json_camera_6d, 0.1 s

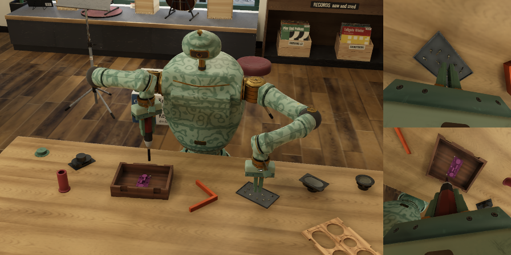R -174 14 1682, -1 87 49, -84 26 -47, 31. L 261 242 1678, -1 86 50, -100 -4 6, 6. Base. Camera 1089, 1 -87 -50
{"right": {"position": [-0.174, 0.014, 1.682], "rotation": [0.539, 0.421, -0.730, -0.842, 0.258, -0.474], "gripper": 0.031}, "left": {"position": [0.261, 0.242, 1.678], "rotation": [-0.074, 0.502, -0.862, -0.997, -0.042, 0.061], "gripper": 0.006}, "base": [0.000, 0.000, 0.000]}

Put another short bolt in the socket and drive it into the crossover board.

{"right": {"position": [-0.174, 0.013, 1.682], "rotation": [0.539, 0.419, -0.730, -0.842, 0.256, -0.475], "gripper": 0.021}, "left": {"position": [0.261, 0.247, 1.680], "rotation": [-0.084, 0.501, -0.861, -0.996, -0.048, 0.069], "gripper": 0.008}, "base": [0.000, 0.000, 0.000]}
